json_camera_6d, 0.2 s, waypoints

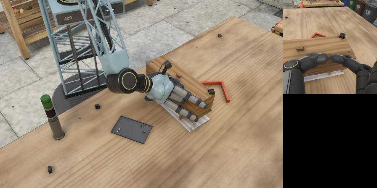R 163 -16 1012, 81 9 58, 40 64 -66, 8, tips 0 -17 158, 30 125 157, 0 14 160, -30 125 157. Base. Camera 1638, 0 -71 -71
{"arm": {"position": [0.163, -0.016, 1.012], "rotation": [0.432, -0.764, -0.480, 0.399, 0.639, -0.658], "gripper": 0.008, "thumb": [0.000, -0.017, 0.158], "index": [0.030, 0.125, 0.157], "middle": [0.000, 0.014, 0.160], "ring": [-0.030, 0.125, 0.157]}, "base": [0.000, 0.000, 0.000]}

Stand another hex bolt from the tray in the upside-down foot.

{"arm": {"position": [0.162, -0.018, 1.009], "rotation": [0.435, -0.758, -0.485, 0.383, 0.644, -0.662], "gripper": 0.008, "thumb": [0.000, -0.017, 0.158], "index": [0.030, 0.125, 0.157], "middle": [0.000, 0.014, 0.160], "ring": [-0.030, 0.124, 0.157]}, "base": [0.000, 0.000, 0.000]}
